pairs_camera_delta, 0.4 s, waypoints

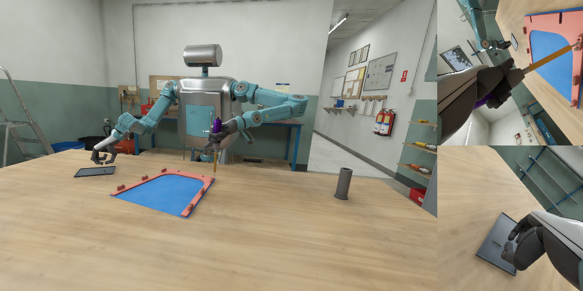R -515 89 895, -3 99 15, -96 1 -27, 0, tips 18 37 106, 19 58 108, 7 43 74. L -30 -12 740, -41 52 -75, 91 14 -40, 0, tips 65 -96 79, 21 -30 76, 5 -27 63. Base. Camera 353, 4 -97 -24

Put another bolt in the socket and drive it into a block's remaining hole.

R: position x=+0 y=+0 z=+0 thumb thumb_x=+0 thumb_y=+0 thumb_z=+0 index index_x=-1 index_y=+0 index_z=-1 middle middle_x=+0 middle_y=+0 middle_z=+0 | L: position x=+3 y=+8 z=+0 rotation rx=-0.2 ry=+0.1 rz=-0.4 grip=+1 thumb thumb_x=+0 thumb_y=+1 thumb_z=+1 index index_x=+0 index_y=-1 index_z=-8 middle middle_x=+0 middle_y=-5 middle_z=-5 | base forward=+0 left=-1 turn_left=+0.0
